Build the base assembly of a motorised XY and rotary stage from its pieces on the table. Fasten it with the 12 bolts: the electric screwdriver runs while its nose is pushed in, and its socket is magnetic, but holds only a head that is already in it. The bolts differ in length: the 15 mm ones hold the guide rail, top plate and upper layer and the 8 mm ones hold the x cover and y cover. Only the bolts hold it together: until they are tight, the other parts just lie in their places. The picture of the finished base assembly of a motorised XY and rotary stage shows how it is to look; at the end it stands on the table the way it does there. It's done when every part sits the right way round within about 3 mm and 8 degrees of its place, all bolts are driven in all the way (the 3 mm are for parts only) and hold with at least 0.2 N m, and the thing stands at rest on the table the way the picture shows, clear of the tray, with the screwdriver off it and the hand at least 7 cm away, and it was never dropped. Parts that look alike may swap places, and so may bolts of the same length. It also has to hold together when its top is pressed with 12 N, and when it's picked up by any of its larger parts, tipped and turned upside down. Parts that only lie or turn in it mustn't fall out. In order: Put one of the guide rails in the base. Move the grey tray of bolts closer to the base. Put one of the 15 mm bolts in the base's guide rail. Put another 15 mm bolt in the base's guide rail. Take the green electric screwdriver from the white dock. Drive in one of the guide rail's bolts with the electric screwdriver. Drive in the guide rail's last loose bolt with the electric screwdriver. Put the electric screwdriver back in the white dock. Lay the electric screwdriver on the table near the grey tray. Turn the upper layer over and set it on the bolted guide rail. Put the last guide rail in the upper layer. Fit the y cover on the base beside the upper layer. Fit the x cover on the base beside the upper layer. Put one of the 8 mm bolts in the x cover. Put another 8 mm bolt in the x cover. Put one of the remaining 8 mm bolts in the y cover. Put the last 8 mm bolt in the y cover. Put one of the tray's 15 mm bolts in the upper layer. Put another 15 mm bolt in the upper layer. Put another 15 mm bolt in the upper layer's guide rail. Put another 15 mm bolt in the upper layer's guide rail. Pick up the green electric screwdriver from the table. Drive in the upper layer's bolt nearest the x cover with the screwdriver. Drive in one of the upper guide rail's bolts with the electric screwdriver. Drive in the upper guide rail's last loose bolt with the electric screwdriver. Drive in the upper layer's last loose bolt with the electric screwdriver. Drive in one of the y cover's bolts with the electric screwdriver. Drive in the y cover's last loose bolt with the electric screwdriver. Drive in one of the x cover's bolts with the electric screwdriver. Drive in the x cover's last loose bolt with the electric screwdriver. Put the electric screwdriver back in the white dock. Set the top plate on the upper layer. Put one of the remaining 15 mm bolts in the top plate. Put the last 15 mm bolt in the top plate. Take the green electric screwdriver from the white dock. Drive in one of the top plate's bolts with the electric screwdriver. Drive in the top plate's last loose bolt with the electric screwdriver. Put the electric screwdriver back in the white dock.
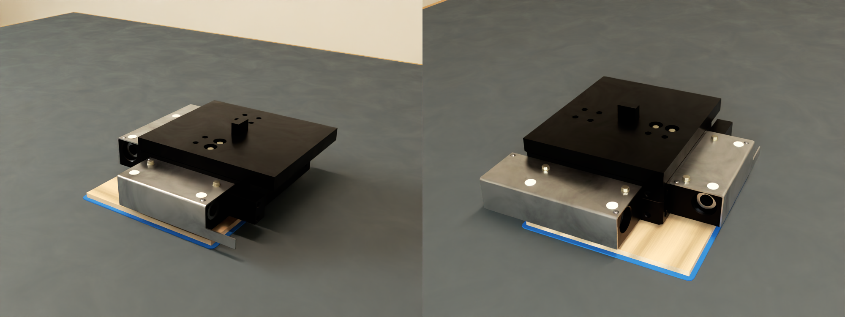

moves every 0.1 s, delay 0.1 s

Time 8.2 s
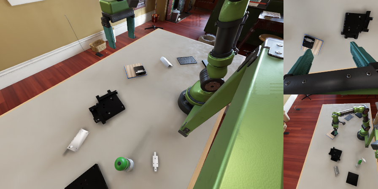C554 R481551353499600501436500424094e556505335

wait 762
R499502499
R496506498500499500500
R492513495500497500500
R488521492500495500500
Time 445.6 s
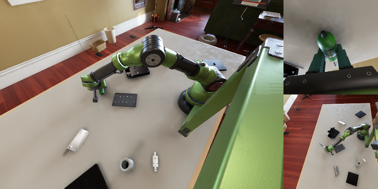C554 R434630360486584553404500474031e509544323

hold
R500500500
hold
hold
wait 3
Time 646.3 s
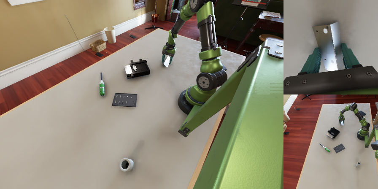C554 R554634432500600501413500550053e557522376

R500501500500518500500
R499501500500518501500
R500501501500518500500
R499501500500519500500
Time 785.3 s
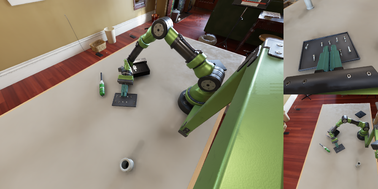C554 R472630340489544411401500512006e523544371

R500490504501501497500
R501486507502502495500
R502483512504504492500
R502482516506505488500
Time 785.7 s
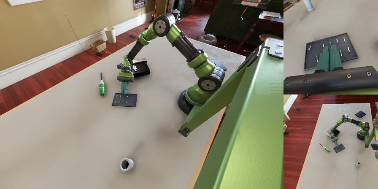C554 R473624344489548413402507516006e525539368

R502484519506506486500
R502487521507508485500
R503491522507508485500
R502493522507508486500
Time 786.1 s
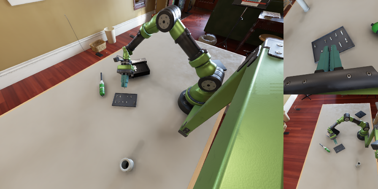C554 R474618352491558419407524527006e526534365

R502494522508509486500
R502494522508509486500
R502495522508510486500
R502496522508510487500
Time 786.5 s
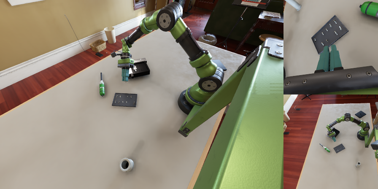C554 R475616362495568427418539543006e526532362

R503496522508510488500
R503496523508511488500
R502496523508512488500
R502497522508512488500
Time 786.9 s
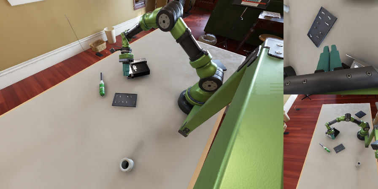C554 R476614372497578437436547561006e526531361

R503497522508512489500
R503497522509512489500
R502498522509512489500
R502498523509512490500
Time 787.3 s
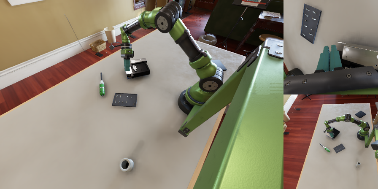C554 R477612383501586449460547579006e524532359

R503498523509513491500
R503498522509513491500
R502499522509513491500
R502499523510514492500
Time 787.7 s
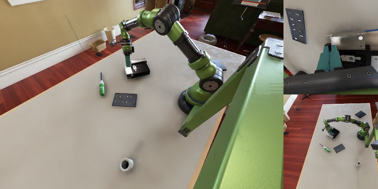C554 R478611392504591459480540589006e523534358

R502500523510514493500
R502500523509514493500
R503500523510514493500
R503500522510514494500
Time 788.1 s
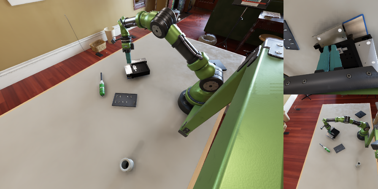C554 R479611402507596472505528596006e521536358

R503502522510514495500
R503505523510514495500
R502507522510514495500
R502510521510513496500
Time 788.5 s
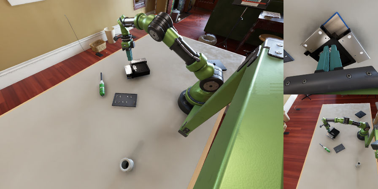C554 R480612412510598485527512595006e518540358

R502513517508511497500
R502514512505508498500
R501512507503504499500
R500509503502502500500
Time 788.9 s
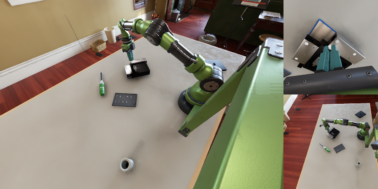C554 R481618419513599493542501591006e516544359

R500505501
R500503500
hold
hold
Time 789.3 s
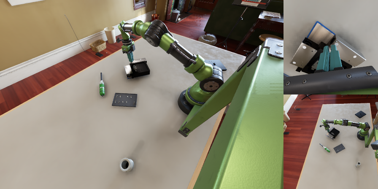C554 R481620419513599494543500590006e515546359

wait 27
R499500501
R499501501
hold
R499501500
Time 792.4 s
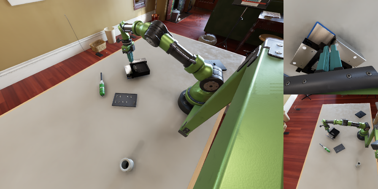C554 R481620419513599494543500590006e515546359

hold
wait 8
R500501501
R500503501
R500504500
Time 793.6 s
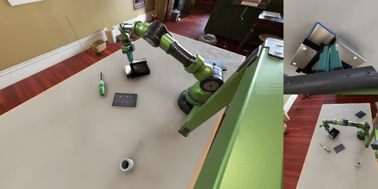C554 R481621419513599494543500590006e515546360

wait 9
R500502499
hold
R500503499
hold
hold
hold
hold
hold
hold
hold
R500501499
R500498499
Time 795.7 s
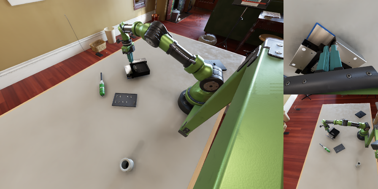C554 R481621419513599494543500591006e515547360

R500496500
hold
R500499500
hold
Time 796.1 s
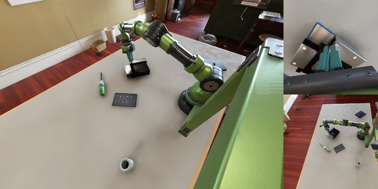C554 R481620419513599494543500590006e515546360

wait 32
R500501500500500499500
hold
R500501499501500499500
R500500499501500499500
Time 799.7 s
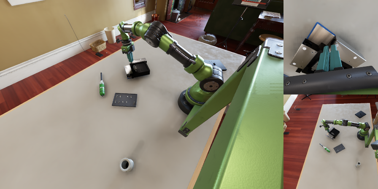C554 R481621419514599494543499590006e515547360

hold
hold
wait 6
R500502500
R500504500
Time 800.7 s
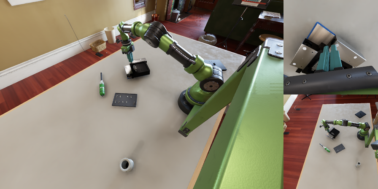C554 R480621419514599495543498591006e515547359

hold
R500501500
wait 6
R500500500500500500515
R500500500500500500504
hold
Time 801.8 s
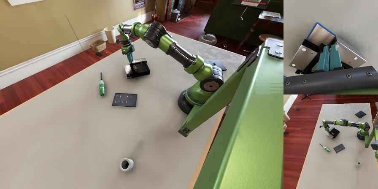C554 R481622419515599495543498590006e514547359

hold
hold
hold
hold
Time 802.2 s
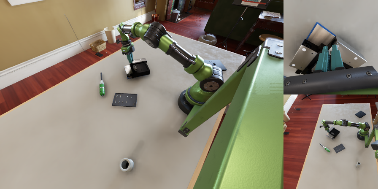C554 R481622419515599495543498590010e514547359

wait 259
R500498500
R500495500
R500492500
R500490500
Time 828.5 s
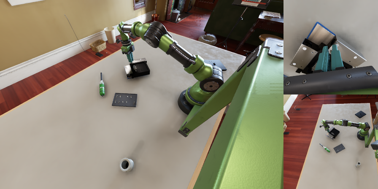C554 R481620419515599495542498591010e515547359

R500488499500498500500
R500488497500495500500
R500491495501490500500
R500495492501486500500
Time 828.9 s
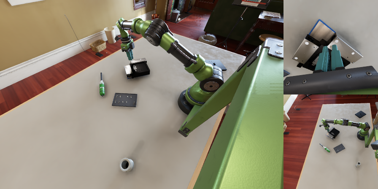C554 R481615418515599496537498593010e515544358

R500498490501483500500
R499499489502481500500
R499499488502481500500
R500500488502481499500
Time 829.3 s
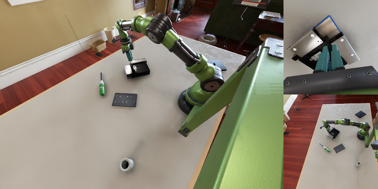C554 R480614414515599503511495599010e516539352

R500500489502480498500
R499500488502480498500
R500500488502481498500
R500500489501481498500
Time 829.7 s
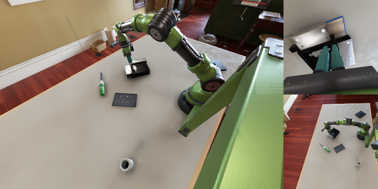C554 R480614408515598511478492597010e518533345

R500501489501481497500
R499501488502481497500
R499500488502480497500
R500500488502481496500
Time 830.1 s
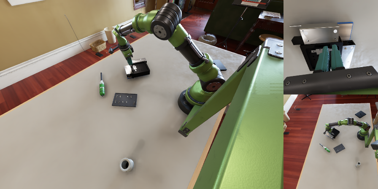C554 R480615403515597518449491586010e520529340

R500501489502481496500
R499501488501481496500
R500501488501481495500
R500501488502481494514
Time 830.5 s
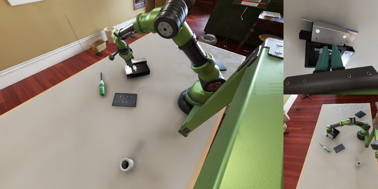C554 R480615398515596524429493570010e522526337

R500501488502481494500
R500500488502482494500
R499500488502482494500
R500501489501482494500
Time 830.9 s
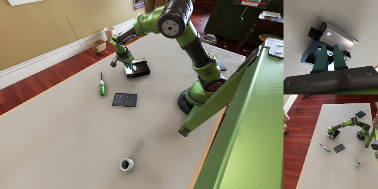C554 R480615393515593532411499546024e524524332

R500501489501482493500
R499501488502482493500
R500501488502482492500
R500501489502482492500
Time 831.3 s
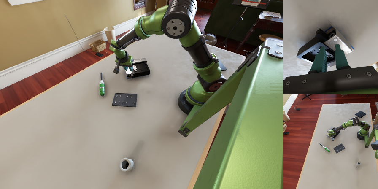C554 R480616388515591539402508520024e525523328

R500501489502482492500
R500501488501483492500
R500501488501483491500
R499501488502483491500
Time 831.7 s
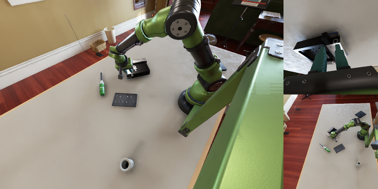C554 R480616382515588545402520493024e526522325

R499501488502483490500
R500501488502483490500
R501501488501483490500
R500501488501483490500e502499497
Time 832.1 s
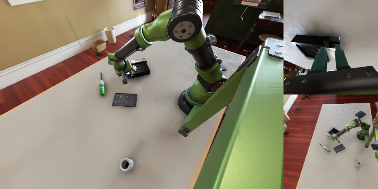C554 R479617377515584552412535469024e527522321

R500501488502484489500e501499501
R500501488502484489500
R499501489502484489500
R499502488502485488500e499501499
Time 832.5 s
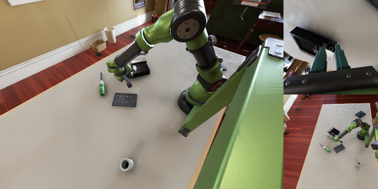C554 R479617372514580558429549449024e528521320

R500502488502485488500
R500501489501485488500
R500501488501485487500e499501499
R499501488502485487500e498501503
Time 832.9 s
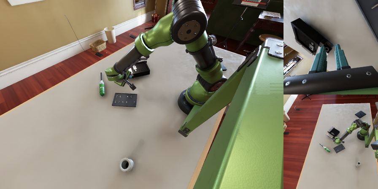C554 R479618367515576563453562437024e527522319

R500501488502485487500
R500501488502486487500
R500501488502486487500e497503500
R500501488501486486500
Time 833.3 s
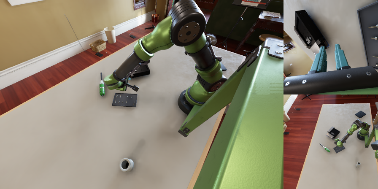C554 R479618361515571569482571431024e526523318

R500501489501487486500
R500502488502487486500e495505498
R500502488502487486500
R499501489502487485500
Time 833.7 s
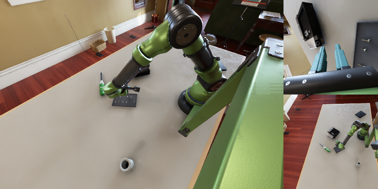C554 R479619356515566574512573433024e525524318

R499501488502487485500e495506497
R500501488502488485500e494506502
R499501489502488485500
R499501488502488484500
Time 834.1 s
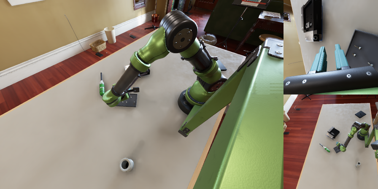C554 R479619351514560579541569440024e522527317

R500501488502489484500e494507498
R500502488502489484500
R500502488501489484500e494508497
R499502488501489484500e493509499
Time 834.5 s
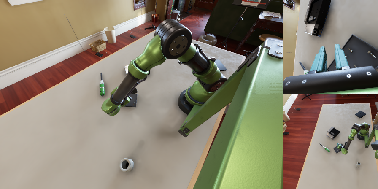C554 R478620345514554583567557452024e520530315

R499502488502490483500
R499502488502490483500e493510495
R500502488502490483500e493510497
R500502488502491483500e493511498
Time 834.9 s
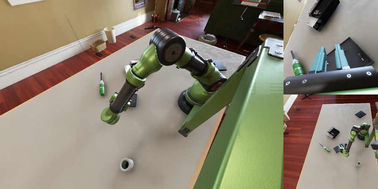C554 R478620340514548587586538465024e517534313

R500502487502491483500e493511496
R500503488502491483500e493512496
R500504489502492484500e493512496
R499506491502493486500
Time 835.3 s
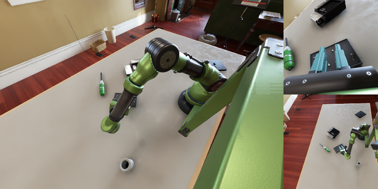C554 R478622334513542590597515479024e514539312

R499507493501495489500
R500508496501497492500e495510499
R500507498
R500505499
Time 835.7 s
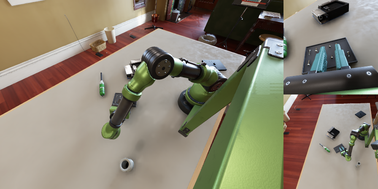C554 R478625332513538592599500485024e512544310

Re498502504
R500501500
hold
hold
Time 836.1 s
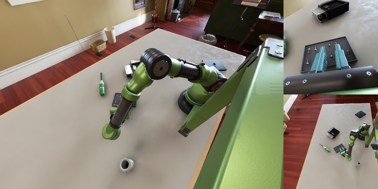C554 R478626332513538592599500485024e511546311

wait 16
R500500500500500500486
hold
R500501500
R499502501
R499503501500501500500
R499503501
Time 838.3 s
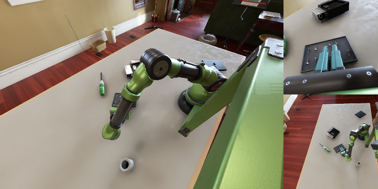C554 R478626332513538592599500485010e510546311

R500503501500501500500
R500503501
R500504501500501500500
R499504501
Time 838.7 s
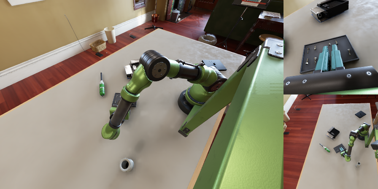C554 R478627332515538591599501484010e510547311

R500504501
R500503500
R500503499
R500503499
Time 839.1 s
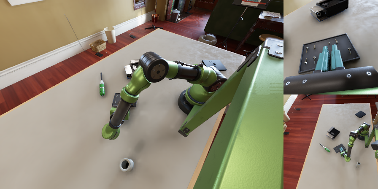C554 R478629332515538591599501483010e509549311

R500502500
hold
hold
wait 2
Re511496472
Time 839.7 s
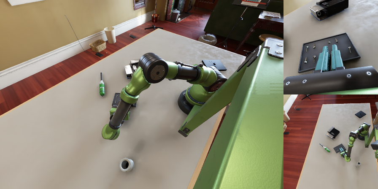C554 R477630332515538591599501483010e509549310

hold
R500501499499500500500
hold
hold
